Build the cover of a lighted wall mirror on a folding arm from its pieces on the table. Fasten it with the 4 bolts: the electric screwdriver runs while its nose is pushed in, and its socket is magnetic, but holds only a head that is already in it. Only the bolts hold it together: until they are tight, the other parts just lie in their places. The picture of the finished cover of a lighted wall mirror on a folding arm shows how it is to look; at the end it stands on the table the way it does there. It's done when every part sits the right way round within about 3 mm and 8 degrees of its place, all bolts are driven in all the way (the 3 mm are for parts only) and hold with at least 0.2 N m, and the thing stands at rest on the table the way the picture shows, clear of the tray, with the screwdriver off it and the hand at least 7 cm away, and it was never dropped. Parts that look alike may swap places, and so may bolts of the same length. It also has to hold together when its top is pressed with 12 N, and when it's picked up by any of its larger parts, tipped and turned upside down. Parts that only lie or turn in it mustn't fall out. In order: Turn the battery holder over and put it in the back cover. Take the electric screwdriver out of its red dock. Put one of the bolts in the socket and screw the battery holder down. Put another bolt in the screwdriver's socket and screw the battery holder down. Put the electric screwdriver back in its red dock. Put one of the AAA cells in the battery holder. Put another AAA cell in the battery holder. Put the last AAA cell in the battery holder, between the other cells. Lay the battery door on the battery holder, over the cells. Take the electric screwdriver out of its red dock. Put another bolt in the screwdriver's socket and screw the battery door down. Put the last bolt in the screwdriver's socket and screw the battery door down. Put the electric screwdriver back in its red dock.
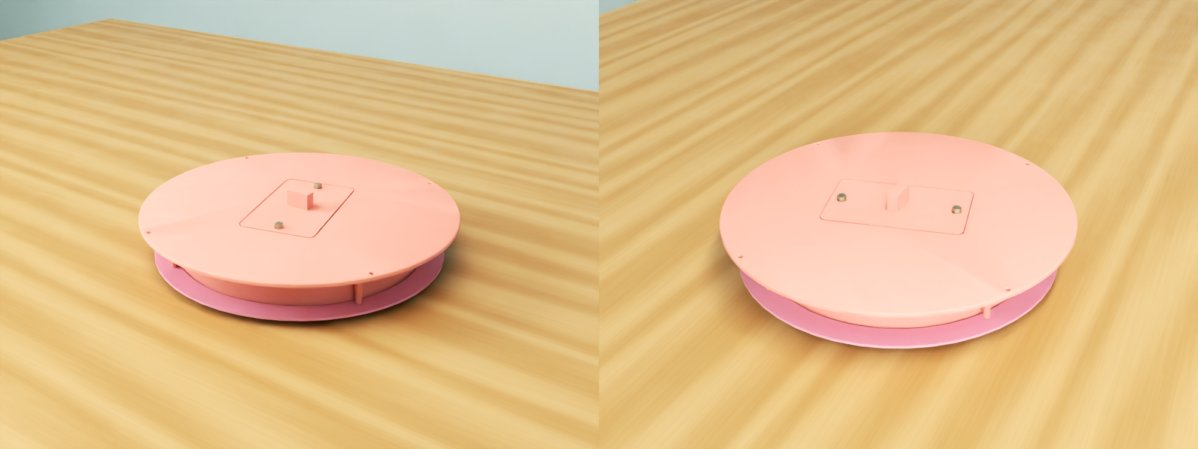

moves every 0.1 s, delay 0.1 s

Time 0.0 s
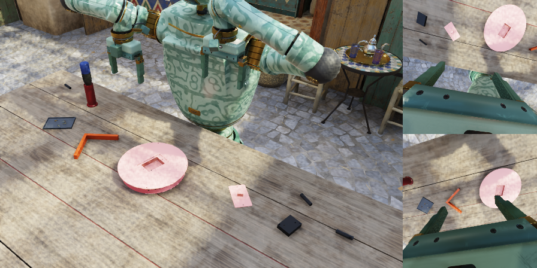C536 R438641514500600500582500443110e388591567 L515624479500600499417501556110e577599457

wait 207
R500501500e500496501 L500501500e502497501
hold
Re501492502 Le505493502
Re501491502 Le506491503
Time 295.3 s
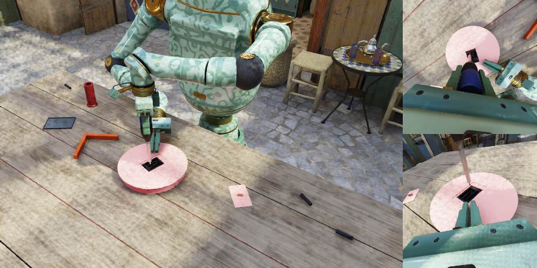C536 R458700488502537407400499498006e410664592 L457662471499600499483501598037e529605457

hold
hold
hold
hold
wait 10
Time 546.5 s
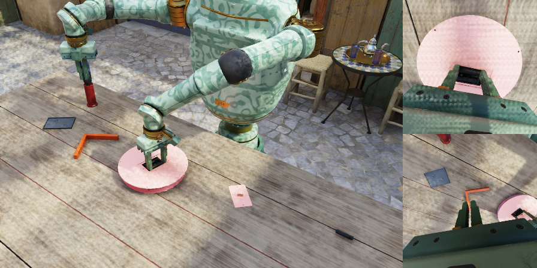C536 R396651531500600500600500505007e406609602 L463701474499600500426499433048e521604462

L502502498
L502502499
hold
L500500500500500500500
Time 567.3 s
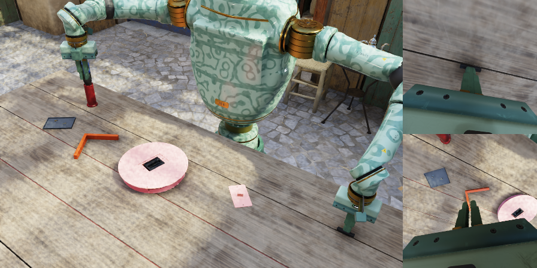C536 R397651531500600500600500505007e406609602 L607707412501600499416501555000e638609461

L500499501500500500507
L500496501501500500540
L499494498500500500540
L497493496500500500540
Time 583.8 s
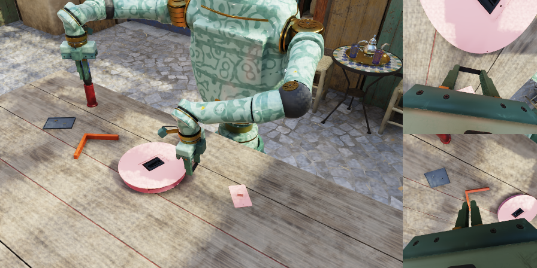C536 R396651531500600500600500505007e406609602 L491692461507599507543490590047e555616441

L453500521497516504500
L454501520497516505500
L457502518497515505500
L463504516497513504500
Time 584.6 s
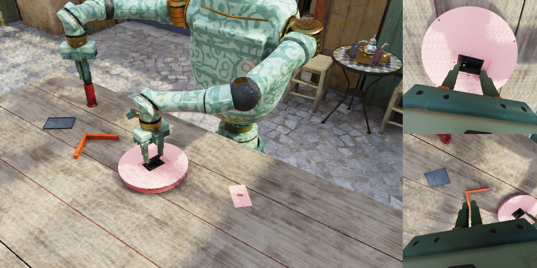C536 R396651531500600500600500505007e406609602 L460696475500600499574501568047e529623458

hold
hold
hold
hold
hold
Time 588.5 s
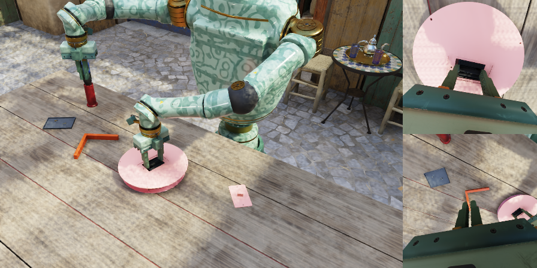C536 R396651531500600500600500505007e406609602 L460701476500600500574500567047e527626461

L499502502
L499503502
L500500501
hold
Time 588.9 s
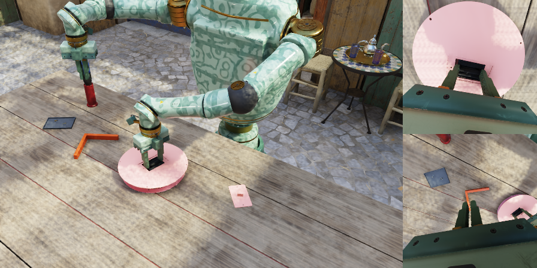C536 R397651531500600500600500505007e406609602 L460701476501600499574500567047e527627461

hold
hold
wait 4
L500500501500500500514
L500500501500500501511
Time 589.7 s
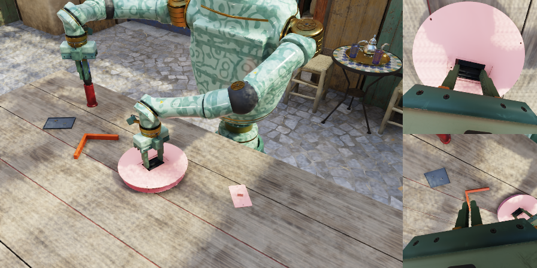C536 R396651531500600500600500505007e406609602 L459701476500600499574500567047e527627461

hold
L500500500500500500500
L500498499
L500492499
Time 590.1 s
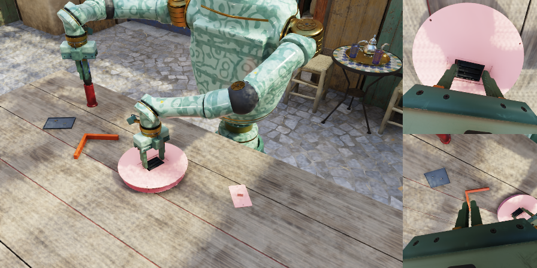C536 R396651531500600500600500505007e406609602 L459701477500600500574500567058e527627461

L500487499
L501485500
L501488500
L500493500
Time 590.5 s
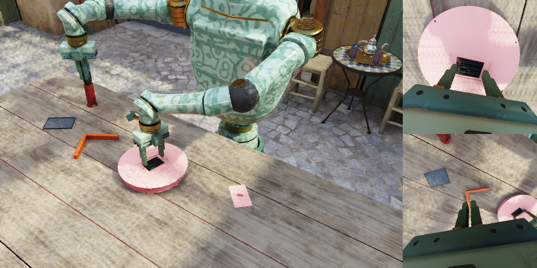C536 R396651531500600500600500505007e406609602 L459697476500600499574501567058e528624459

L500498501
hold
hold
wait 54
L500495500
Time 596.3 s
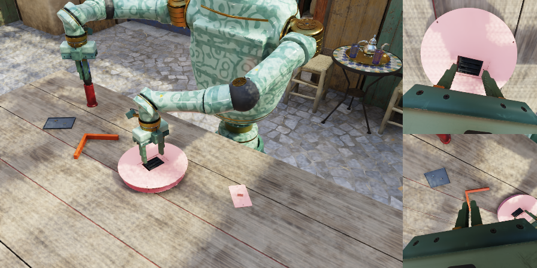C536 R396651531500600500600500505007e406609602 L459695476500600499574501567058e528623459

L501489500500500500494
L511488496500497500500
L524490491500493500485
L536496486500489500500
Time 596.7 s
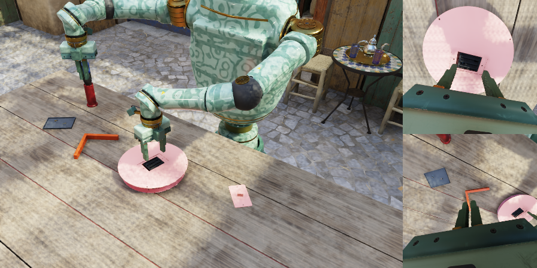C536 R396651531500600500600500505007e406609602 L462691475500600499572501569058e529621457

L543501483500487500477
L546503481500487500500
L546503481500486499494
L545503481500486499500
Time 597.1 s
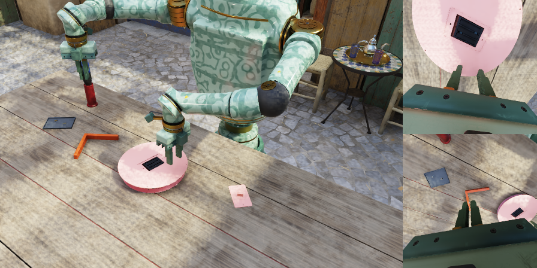C536 R396651531500600500600500505007e406609602 L480691468499600499558502581029e545618445

L545503481500486499497
L546502480500486499500
L546502480500486500500
L547503480501486500500
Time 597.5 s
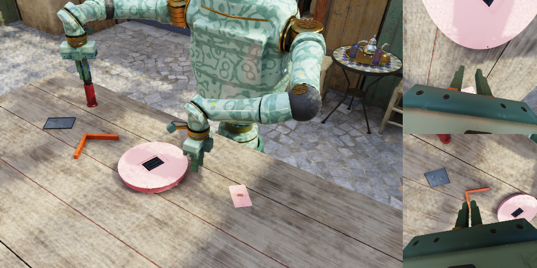C536 R396651531500600500600500505007e406609602 L500693460499600499540502592026e563617438

L547503480501486499500
L546503481500487499500
L546503481500487499500
L540509484500488499500
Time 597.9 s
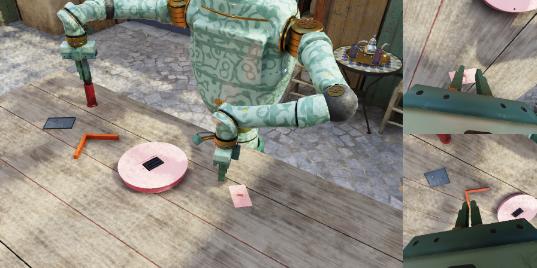C536 R396651531500600500600500505007e406609602 L520694451499600499521501598026e584615436

L530516487500489500500
L517518492500493500500
L506515497500497499500
L501509500
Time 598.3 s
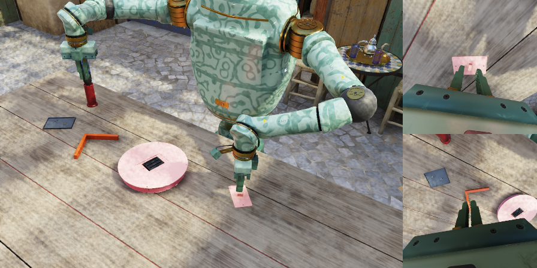C536 R397651531500600500600500505007e406609602 L531701447500600499507501600026e597618438

L500503501
hold
hold
hold
hold
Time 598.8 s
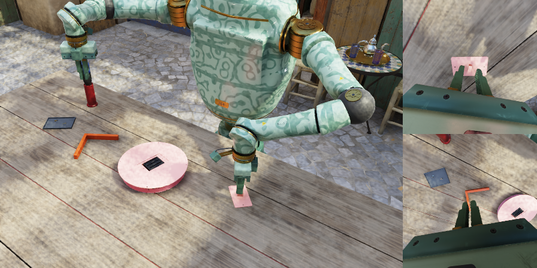C536 R396651531500600500600500505007e406609602 L531702447500600499507501600026e597618438

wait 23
L501500500500499500495
L502504500
L503508501500499500495
L503511501
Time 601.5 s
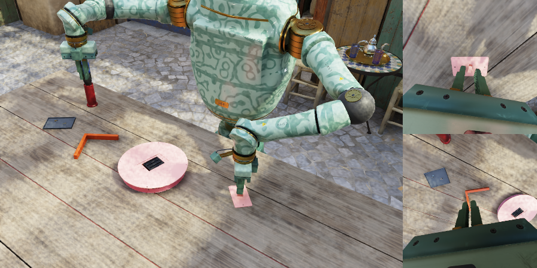C536 R396651531500600500600500505007e406609602 L531704447500600499506501600018e597619439

L502512502
L501511501
L500509500500499501500
hold
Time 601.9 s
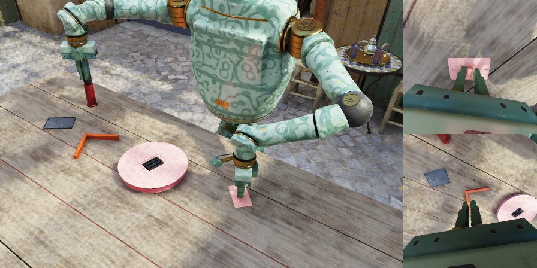C536 R396651531500600500600500505007e406609602 L532709447500600499505501600018e597622439

hold
L500500501
L500500501500500500482
hold
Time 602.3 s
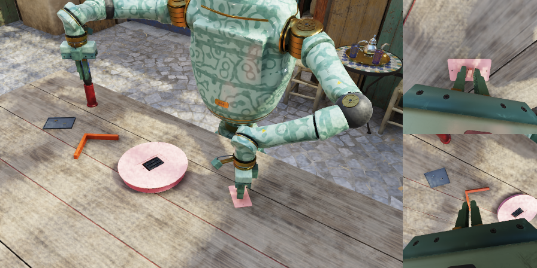C536 R396651531500600500600500505007e406609602 L532709447499600499505501600016e597622439

hold
hold
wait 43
L500494500
L500487500500501500500e500490498
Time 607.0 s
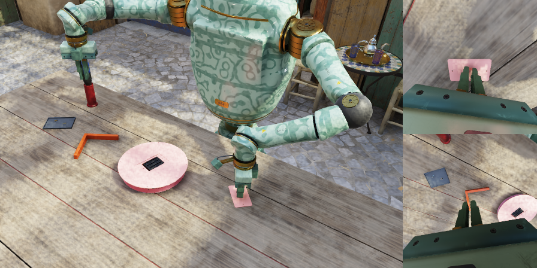C536 R396651531500600500600500505007e406609602 L532709447499600500505501600007e597622439

L496476502500505500500
L490466504500510500500
L478468509500515499500
L465477514500518499500
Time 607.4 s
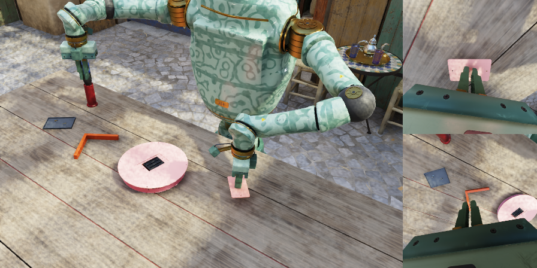C536 R397651531500600500600500505007e406609602 L528697448499600499515501599007e596617438

L457488517500518500500
L453495519500517500500
L453498520500517501500
L453499521500517501500
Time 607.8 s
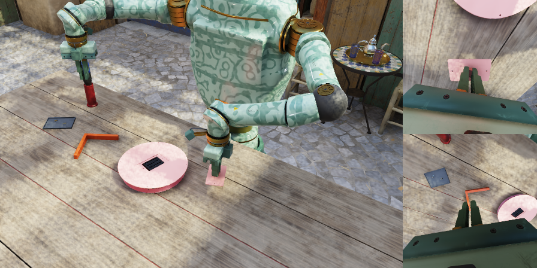C536 R396651531500600500600500505007e406609602 L507693457500600499544501590007e573616437

L453500520500517501500
L453501520500516501500
L454500520500516501500
L455499520500517501500
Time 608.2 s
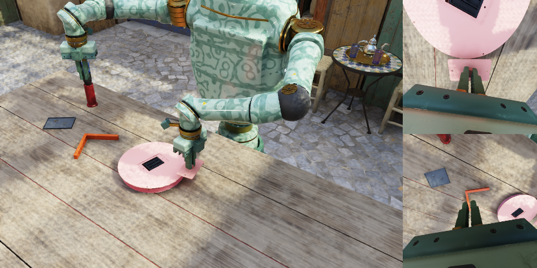C536 R396651531500600500600500505007e406609602 L489693464500600500562500578007e557618440

L455499519499517501500
L454499519499516501500
L455500518500516501500
L459502516500515501500
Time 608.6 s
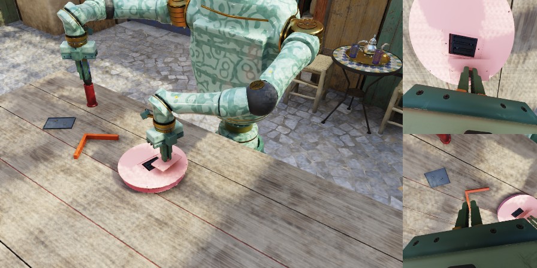C536 R396651531500600500600500505007e406609602 L469693473500600499580500560007e538620450

L473507511499510501500
L488510504499505501500
L498508500
L500503499
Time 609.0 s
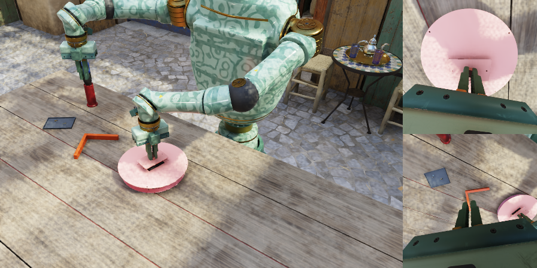C536 R396651531500600500600500505007e406609602 L459696477500600499587500549007e528624460

L501501499500500501500
hold
hold
hold
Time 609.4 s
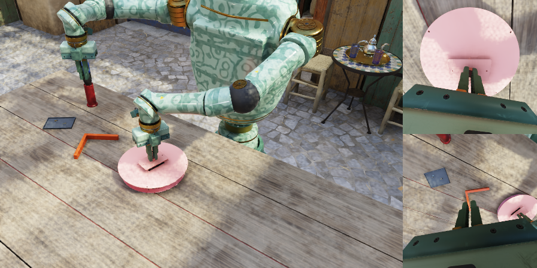C536 R396651531500600500600500505007e406609602 L459697476499600499587501549007e528625459

hold
hold
L500499500
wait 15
L500501501
L501503501
L501504500
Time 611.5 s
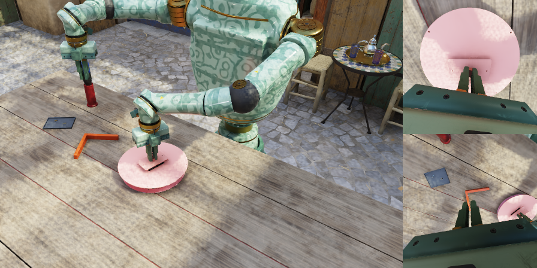C536 R396651531500600500600500505007e406609602 L459697476499600499587501549007e528625459

L501504500
L500504501
L500504500
L501503499
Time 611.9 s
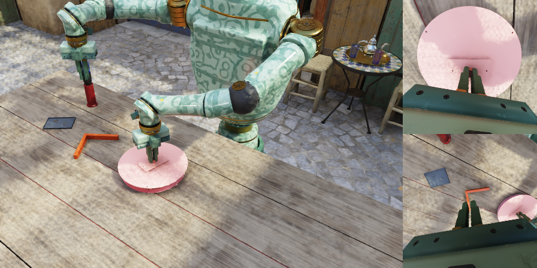C536 R396651531500600500600500505007e406609602 L459699477499600500587501549007e528626460

L501503500
L501504500499501499500
L500499500500500500500
hold
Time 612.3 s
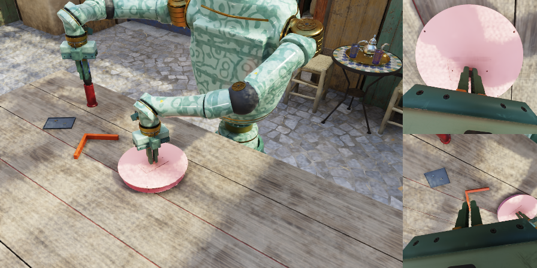C536 R396651531500600500600500505007e406609602 L459700476499600500587501549007e528627460

hold
hold
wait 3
L501499500499501500500
L501501500
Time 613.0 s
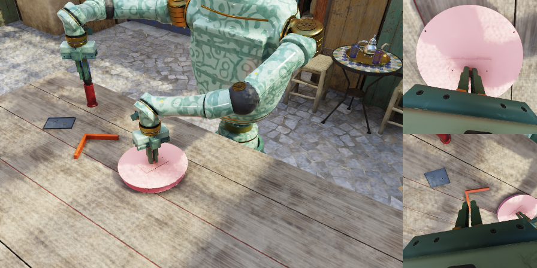C536 R396651531500600500600500505007e406609602 L459700476499600500587501549007e528627460

L500502500
hold
L499502500
L499501499
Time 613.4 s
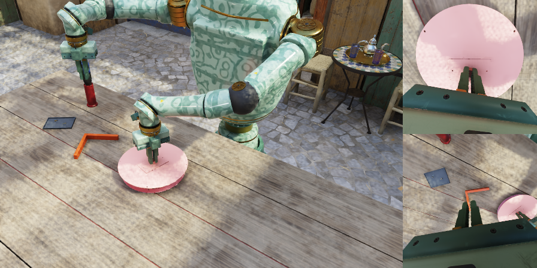C536 R396651531500600500600500505007e406609602 L459700476499600499588501548007e528627460

hold
L499500499
L499500499
hold
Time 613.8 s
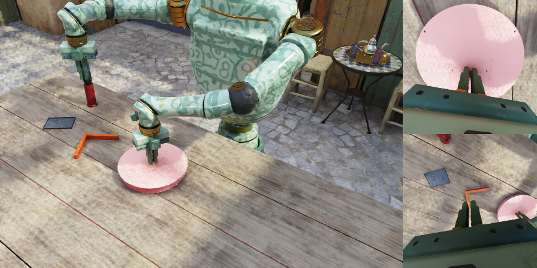C536 R396651531500600500600500505007e406609602 L459700476499600499588501548007e528627461

hold
L500500500
L501500500
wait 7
L501501500500500500514
L501501500500500500513
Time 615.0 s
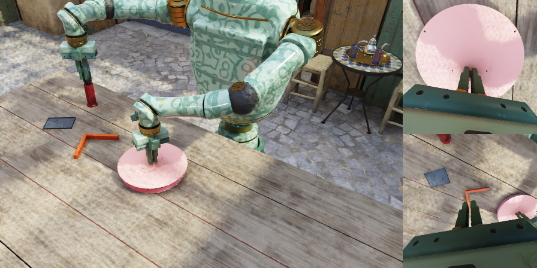C536 R396651531500600500600500505007e406609602 L459700476499600499588501548007e528627461

hold
hold
L500498501
L500494501
